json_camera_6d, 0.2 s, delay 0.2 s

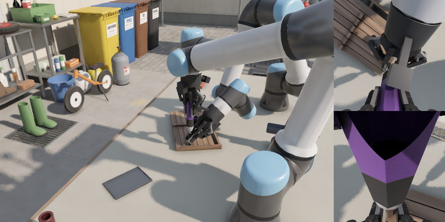R 101 103 1139, -70 72 5, -39 -43 82, 18. L 88 -9 1074, 2 88 47, 65 35 -67, 27. Camera 1454, -2 -88 -47
{"right": {"position": [0.101, 0.103, 1.139], "rotation": [-0.605, -0.549, -0.576, -0.387, -0.430, 0.816], "gripper": 0.018}, "left": {"position": [0.088, -0.009, 1.074], "rotation": [0.758, -0.320, 0.568, 0.652, 0.348, -0.674], "gripper": 0.027}}

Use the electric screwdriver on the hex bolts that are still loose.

{"right": {"position": [0.101, 0.103, 1.139], "rotation": [-0.606, -0.550, -0.576, -0.387, -0.429, 0.816], "gripper": 0.018}, "left": {"position": [0.089, -0.008, 1.075], "rotation": [0.758, -0.319, 0.569, 0.652, 0.347, -0.674], "gripper": 0.017}}
